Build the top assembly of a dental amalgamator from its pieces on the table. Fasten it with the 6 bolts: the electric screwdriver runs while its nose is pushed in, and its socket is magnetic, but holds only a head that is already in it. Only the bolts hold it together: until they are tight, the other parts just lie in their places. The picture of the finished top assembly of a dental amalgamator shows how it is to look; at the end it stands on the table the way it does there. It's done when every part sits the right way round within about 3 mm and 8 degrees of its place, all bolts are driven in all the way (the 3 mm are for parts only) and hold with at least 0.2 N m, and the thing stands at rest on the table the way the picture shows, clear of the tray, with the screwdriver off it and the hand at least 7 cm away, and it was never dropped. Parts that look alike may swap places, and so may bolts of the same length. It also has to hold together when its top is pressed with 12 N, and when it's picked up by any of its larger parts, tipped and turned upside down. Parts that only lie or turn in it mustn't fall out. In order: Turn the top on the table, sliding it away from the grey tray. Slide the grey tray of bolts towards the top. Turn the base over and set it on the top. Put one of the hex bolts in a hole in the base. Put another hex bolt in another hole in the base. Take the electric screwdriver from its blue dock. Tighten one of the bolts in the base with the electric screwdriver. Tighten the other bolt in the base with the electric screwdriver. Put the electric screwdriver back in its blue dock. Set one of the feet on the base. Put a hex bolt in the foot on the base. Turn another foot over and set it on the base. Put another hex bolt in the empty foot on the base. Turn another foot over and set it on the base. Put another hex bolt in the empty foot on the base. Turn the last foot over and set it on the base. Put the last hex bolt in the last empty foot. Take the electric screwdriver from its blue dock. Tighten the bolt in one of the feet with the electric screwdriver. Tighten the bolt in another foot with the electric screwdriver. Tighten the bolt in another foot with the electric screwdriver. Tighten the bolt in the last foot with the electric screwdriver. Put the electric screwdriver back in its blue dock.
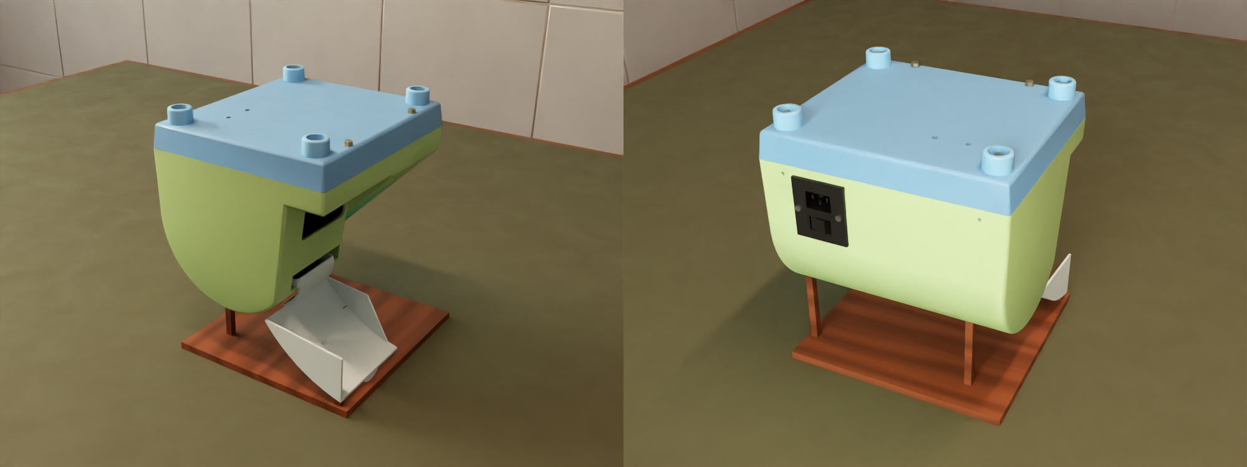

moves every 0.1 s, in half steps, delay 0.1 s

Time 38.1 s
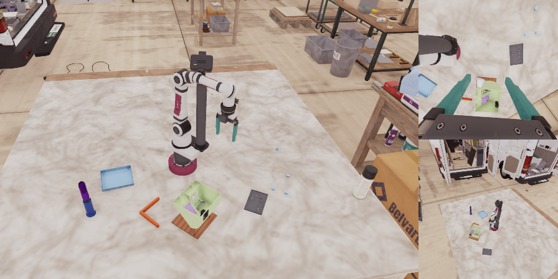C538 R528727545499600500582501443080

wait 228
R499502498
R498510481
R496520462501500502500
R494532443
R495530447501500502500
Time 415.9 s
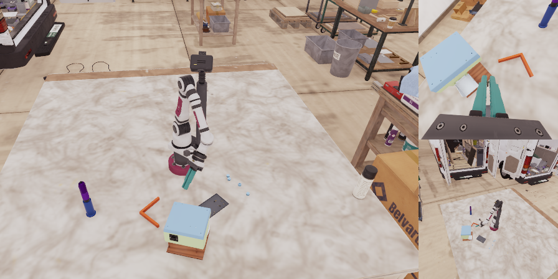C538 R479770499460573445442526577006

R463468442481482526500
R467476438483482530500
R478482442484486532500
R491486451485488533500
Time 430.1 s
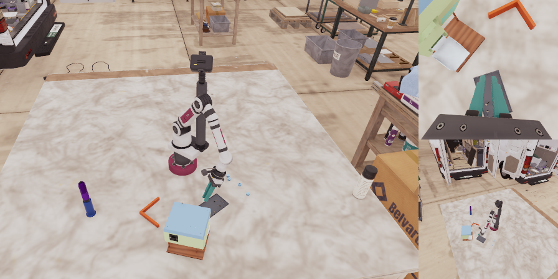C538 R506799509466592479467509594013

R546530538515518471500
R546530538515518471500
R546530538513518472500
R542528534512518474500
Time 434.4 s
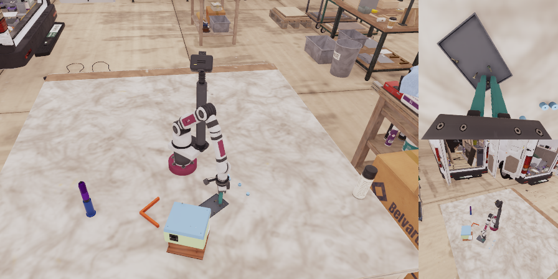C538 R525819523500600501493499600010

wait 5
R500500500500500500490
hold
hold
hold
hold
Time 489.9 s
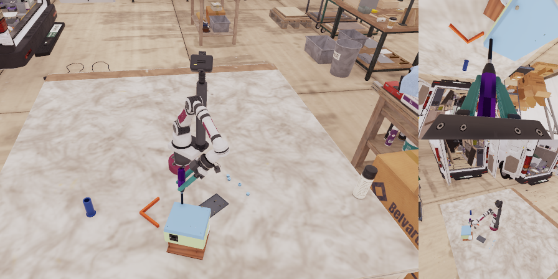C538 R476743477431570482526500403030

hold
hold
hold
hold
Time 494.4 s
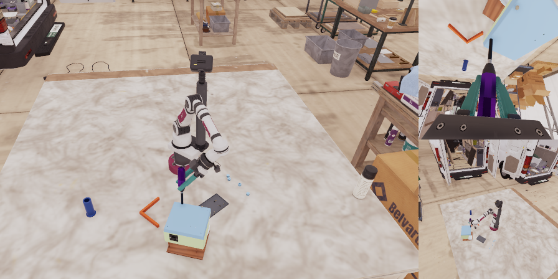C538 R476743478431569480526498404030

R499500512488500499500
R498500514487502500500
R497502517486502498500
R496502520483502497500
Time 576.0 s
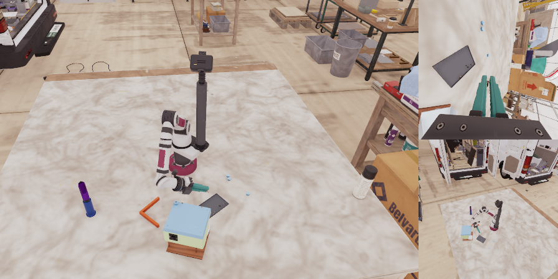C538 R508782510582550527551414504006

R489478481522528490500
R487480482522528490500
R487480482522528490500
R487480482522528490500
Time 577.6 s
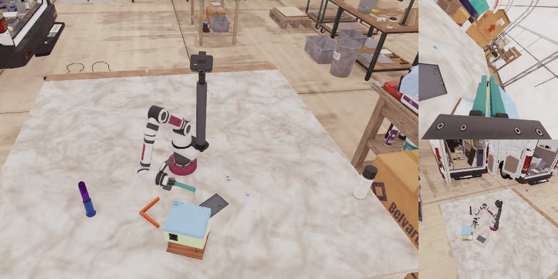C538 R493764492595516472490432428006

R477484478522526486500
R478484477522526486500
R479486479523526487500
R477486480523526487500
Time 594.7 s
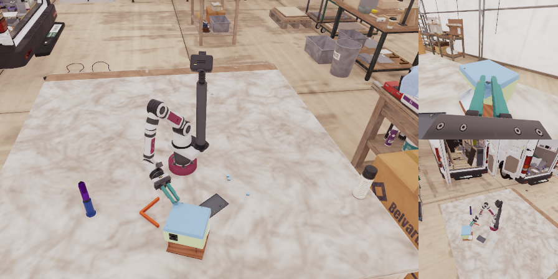C538 R473766477560517422420501439013

R512468501499492512500
R520476504497486521500
R525486506495480528500
R526494508496478530500
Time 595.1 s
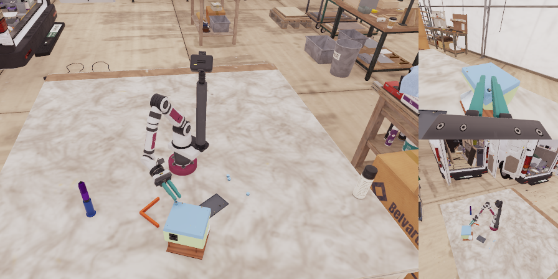C538 R476761478563522425425493435013

R526500508496478530500
R523504507496478530500
R521506508496478530500
R520506511494480531500
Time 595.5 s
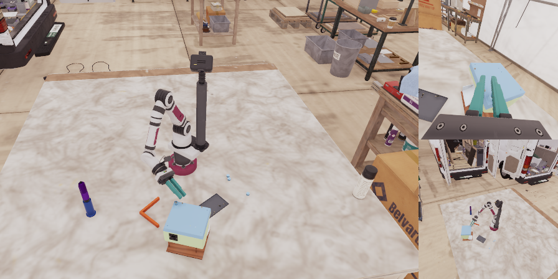C538 R481761479568535435440475424013

R518506510494480531500
R517506508494478531500
R517506508494478531500
R515504509494478531500
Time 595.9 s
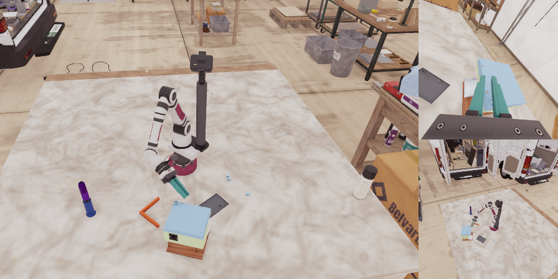C538 R486762481567549444460460417013

R515504509496478530500
R517504508496478530500
R519506509495476528500
R520506511495476528504
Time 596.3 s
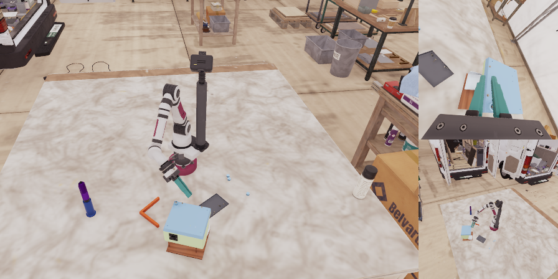C538 R489763483563562453485451414013

R518506511495476528500
R518508511495476528500
R520508511495476528500
R521510512495474528500
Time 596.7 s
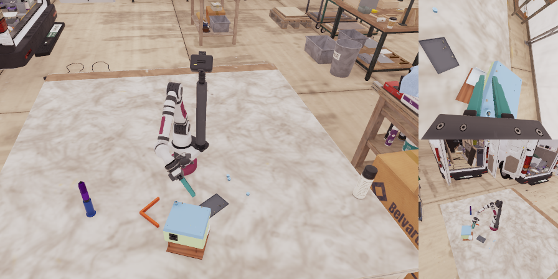C538 R493765485556573462512447416017

R521512512495474527500
R523516512495476527500
R522516510495476527500
R522518510493476528505
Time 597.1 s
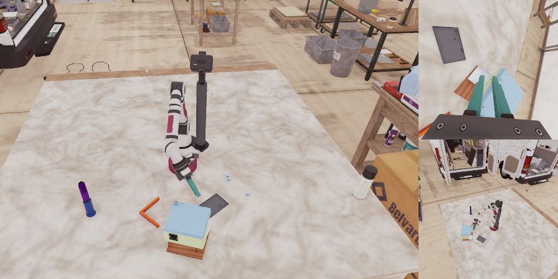C538 R498768488546583468538449423017

R524520509490476527500
R526522508490476527500
R528524507488474526500
R529526506484474523500
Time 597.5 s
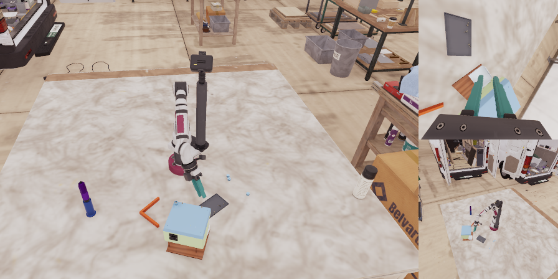C538 R503772490534589470561455435022

R531526506481474522500
R533526505481474520500
R536528506479474516500
R536528507478474514505
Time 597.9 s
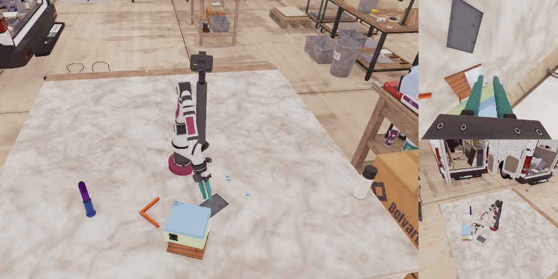C538 R510778491525590463579460455022

R535526508478474514500
R534526511478474514500
R531524514479474512500
R530520517479472512500
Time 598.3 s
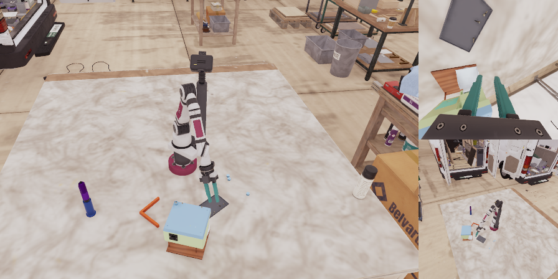C538 R517785493523586454591464478027

R530518517478470510500
R531518519478470510500
R532516521479470507500
R530514522481468507505
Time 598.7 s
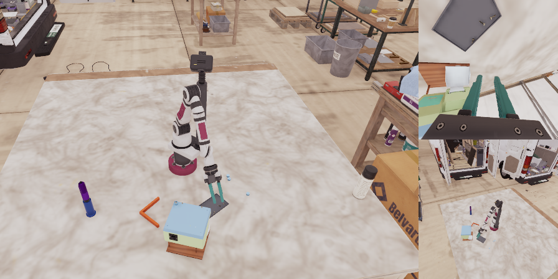C538 R523789496527579445595470504027

R531514523484466508500
R529514524485466507503
R528514527486464504500
R529514529490464502500
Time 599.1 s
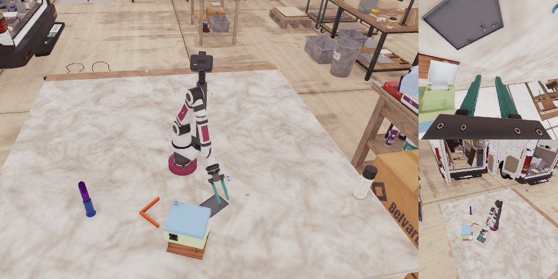C538 R529792501536574443593478530032

R530514528492464502500
R530514528494462501500
R531514530496462500500
R531510530496462500504
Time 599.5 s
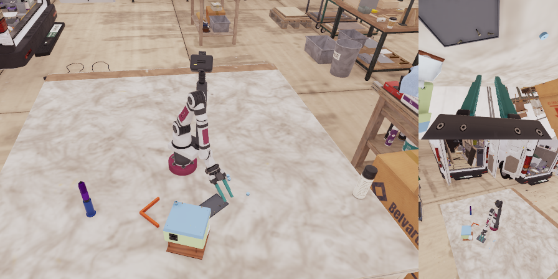C538 R536795507550570450581482556030

R531510530496462500500
R529510529497462497505
R529510529497462497500
R530508528497462497500
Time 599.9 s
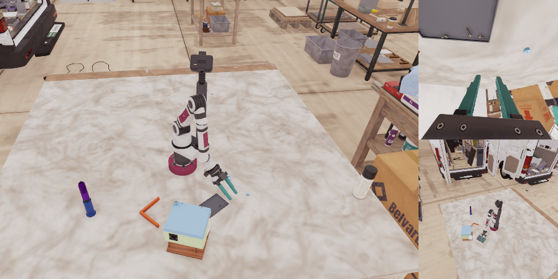C538 R542797513563569463562484577035

R531508530498462496500
R533506529497462497500
R532504527497462497500
R532502527497462497500
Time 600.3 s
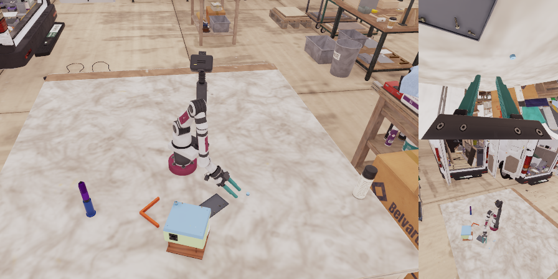C538 R549799520572567480538486591035

R530502528494462496500
R530504528494462496500
R529506529494462496500
R527506530494462496500
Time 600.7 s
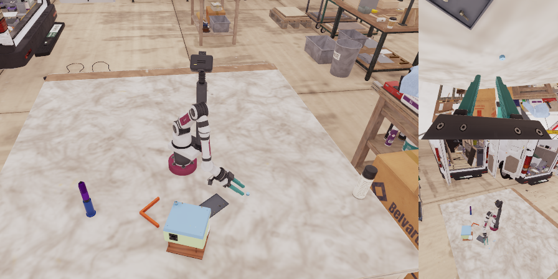C538 R556800526576565499510489599035

R524508529495464498500
R522510529495464498500
R519512527492464497500
R518516525492468497500
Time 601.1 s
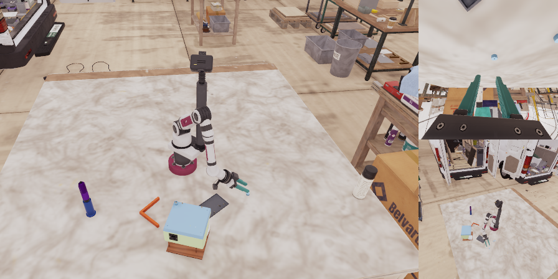C538 R562802532575564518482494598035

R514518520495474498500
R509518516496478500500
R508518512497484499500
R503518507497490499500
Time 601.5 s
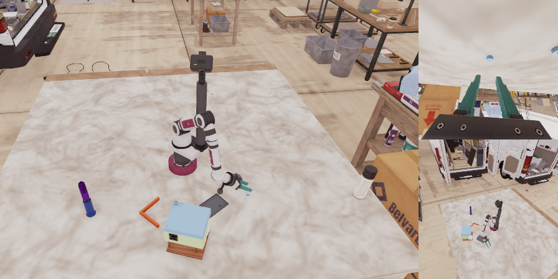C538 R565805537571564531462498592035

R500514504
hold
R500502500
hold
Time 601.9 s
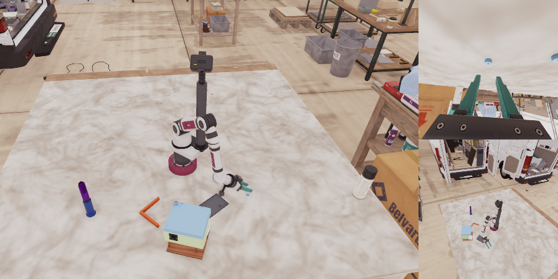C538 R565808538570564533457500590035

hold
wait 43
R502508499
R501520497500500500503
R501528497
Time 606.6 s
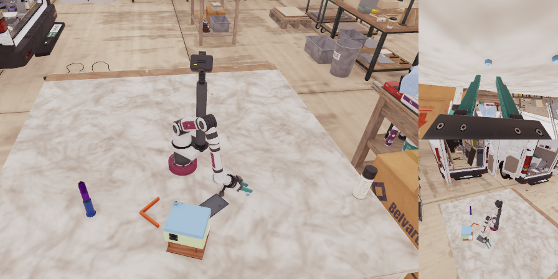C538 R565810538570564533458499591035

R500532496500500500495
R501530497
R502524499
R500518500
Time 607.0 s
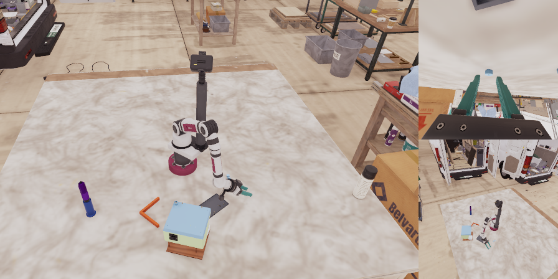C538 R566816537570564533457499590032

R500512500
R500508500
hold
hold
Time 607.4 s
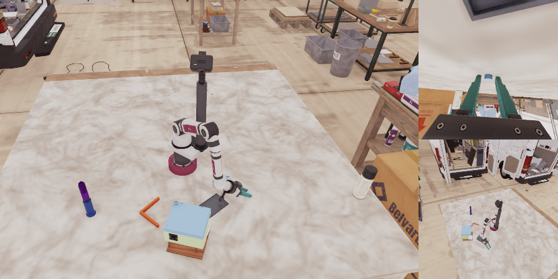C538 R566819537570564533457499590032

R500500500500500500478
hold
hold
hold
hold
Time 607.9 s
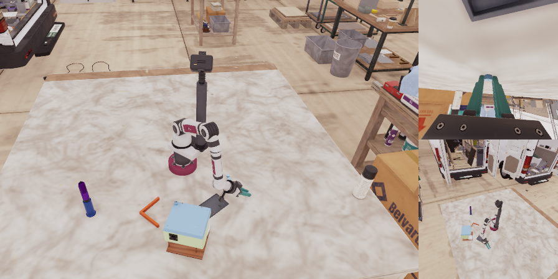C538 R566819537570564533457499590018

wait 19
R496490495496502502500
R489478490493504503500
R474476481488506508500
R459482468482510513500
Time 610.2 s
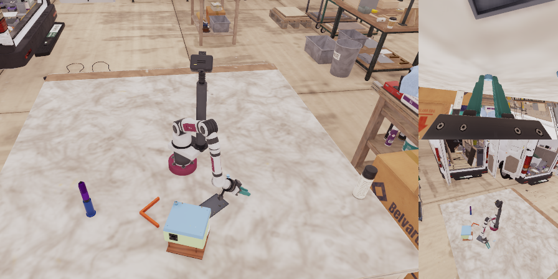C538 R564816535569566529460502591018

R449488460477512517500
R440492455474512521500
R434496451473512523500
R430498448474514525500
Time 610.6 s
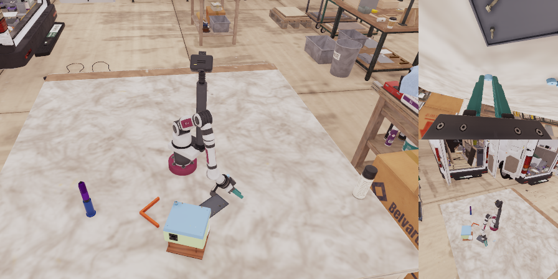C538 R552813527562578511467514593018

R426500444475514527500
R424500440475512527500
R421500439476512529500
R419502443477512531500
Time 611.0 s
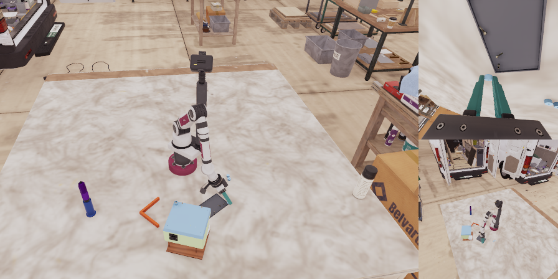C538 R536812514547588491472525593018

R415502449480512533500
R409502456483512534500
R421500468487510530500
R443500482492506521500
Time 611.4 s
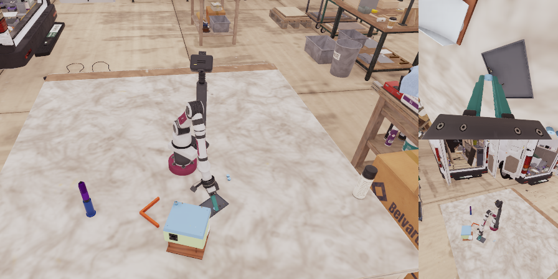C538 R518813504526594476473531591018

R460500490494504516500
R467500491495504513500
R468500493497504512500
R466500494499504512500
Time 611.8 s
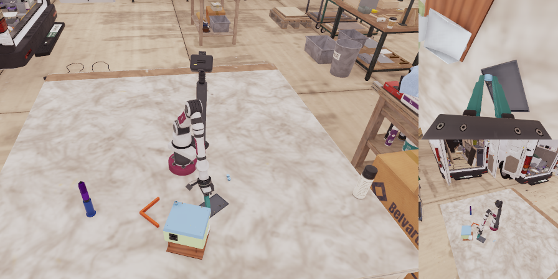C538 R509812502514595471472531591018

R449502495499506518500
R422504494500510529500
R407506494503512536500
R403506499504512538500
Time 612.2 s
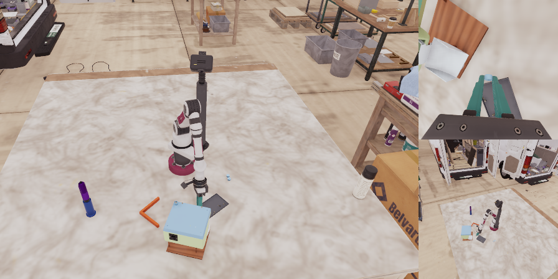C538 R496813501498596471472528592018

R404504498504512538500
R410504495506512537500
R412504496508512536500
R418502498511512533500
